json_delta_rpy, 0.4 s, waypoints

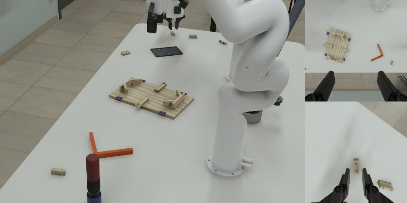R 463 -768 60, 0 0 -100, -86 -50 0, 28. L 361 151 399, 0 0 -100, 0 100 0, 89. Camera 65 1464 896, 19 -84 -51, -97 -24 4

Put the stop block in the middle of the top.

{"right": {"position": {"x": 0.4, "y": -0.7, "z": -30.1}, "rotation": {"roll": -0.4, "pitch": 0.1, "yaw": 0.0}}, "left": {"position": {"x": 0.1, "y": -0.1, "z": 0.0}}}
